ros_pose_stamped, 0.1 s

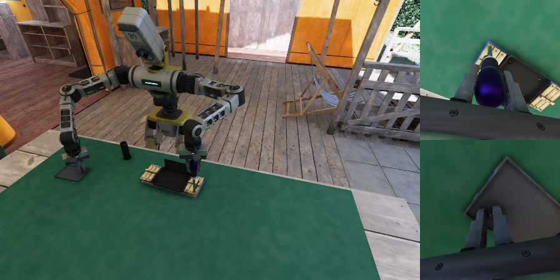R 490 -267 17, 0 0 -100, 83 -56 0, 11. L 459 373 189, 0 0 -100, 30 -95 0, 35. Base. Camera 1111 638 852, -78 -23 -59, -30 95 2
right_pose: {position: {x: 0.4903, y: -0.2665, z: 0.0167}, orientation: {x: -0.883, y: -0.469, z: -0.001, w: 0.001}}
right_gripper: {position: 0.0107}
left_pose: {position: {x: 0.4585, y: 0.3726, z: 0.1889}, orientation: {x: 0.988, y: 0.152, z: 0.001, w: 0.002}}
left_gripper: {position: 0.0346}
base: {forward: 0.0000, left: 0.0000, turn_left: 0.000}

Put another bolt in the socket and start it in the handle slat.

right_pose: {position: {x: 0.4921, y: -0.2629, z: 0.0177}, orientation: {x: -0.884, y: -0.468, z: -0.001, w: 0.001}}
left_pose: {position: {x: 0.4584, y: 0.3724, z: 0.1897}, orientation: {x: 0.988, y: 0.152, z: 0.001, w: 0.001}}
left_gripper: {position: 0.0000}
base: {forward: -0.0002, left: 0.0000, turn_left: 0.000}
